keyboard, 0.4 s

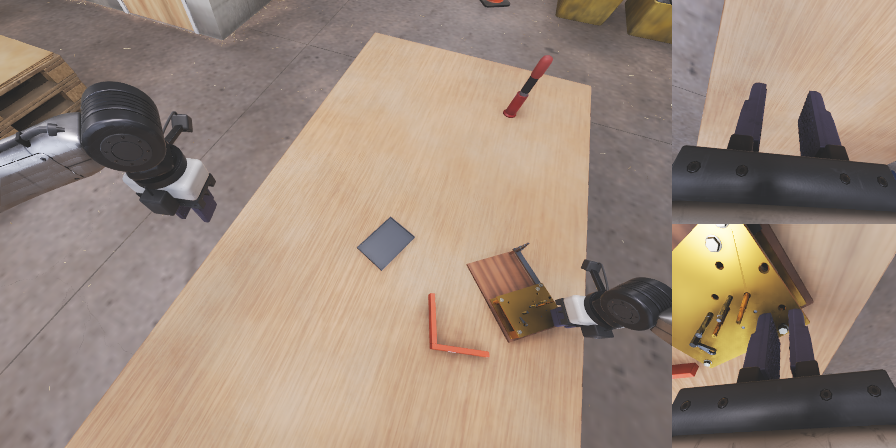R 530 645 93, 0 100 0, 99 0 -11, 12. L -240 385 236, -1 100 0, 99 1 -16, 32. Base. Head 2 62. Camera 704, 0 88 47, 100 0 0

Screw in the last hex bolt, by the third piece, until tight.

R> q3 x8
